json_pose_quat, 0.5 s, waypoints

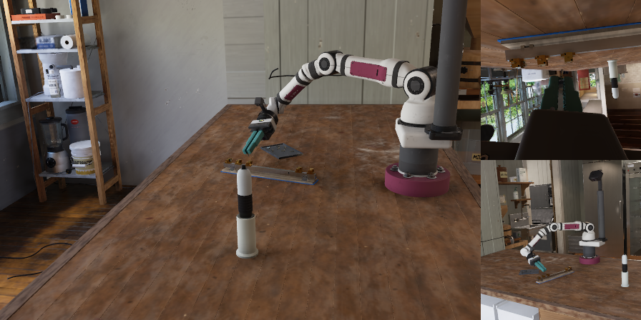R 497 -95 69, 26 88 -40, -91 36 19, 6. Camera 206 1356 516, 20 -93 -31, -98 -20 -4
{"arm": {"position": [0.497, -0.095, 0.069], "rotation": [0.404, -0.427, 0.719, 0.371], "gripper": 0.006}}

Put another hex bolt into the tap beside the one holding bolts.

{"arm": {"position": [0.528, -0.091, 0.087], "rotation": [0.539, -0.360, 0.653, 0.393], "gripper": 0.005}}
